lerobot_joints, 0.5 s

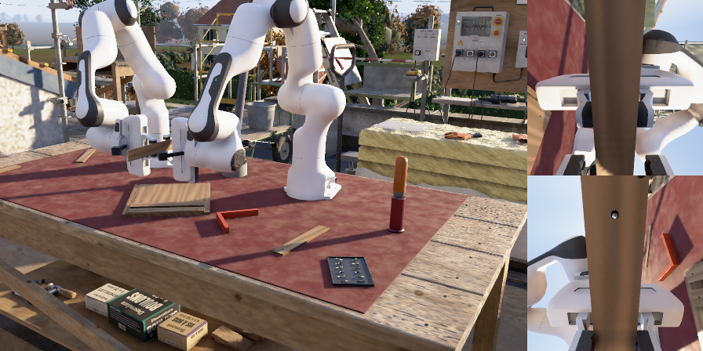R joints -21 26 44 141 104 67 -76, 440 1 951, 0 100 0, 0 0 -100, 33. L joints 11 14 10 149 109 82 -75, 405 31 951, 0 -100 0, 0 0 100, 50. Camera 1626 1195 1341, -80 -52 -28, -55 84 1
{"right_j1.pos": -21.0, "right_j2.pos": 25.8, "right_j3.pos": 44.4, "right_j4.pos": 141.0, "right_j5.pos": 104.3, "right_j6.pos": 67.2, "right_j7.pos": -76.1, "right_grip.pos": 42, "left_j1.pos": 11.0, "left_j2.pos": 14.1, "left_j3.pos": 9.7, "left_j4.pos": 149.5, "left_j5.pos": 109.1, "left_j6.pos": 82.4, "left_j7.pos": -75.2, "left_grip.pos": 63}

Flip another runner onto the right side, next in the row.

{"right_j1.pos": -21.0, "right_j2.pos": 25.8, "right_j3.pos": 44.4, "right_j4.pos": 141.0, "right_j5.pos": 104.3, "right_j6.pos": 67.2, "right_j7.pos": -76.1, "right_grip.pos": 30, "left_j1.pos": 11.5, "left_j2.pos": 14.2, "left_j3.pos": 10.3, "left_j4.pos": 149.2, "left_j5.pos": 110.2, "left_j6.pos": 81.8, "left_j7.pos": -75.3, "left_grip.pos": 63}
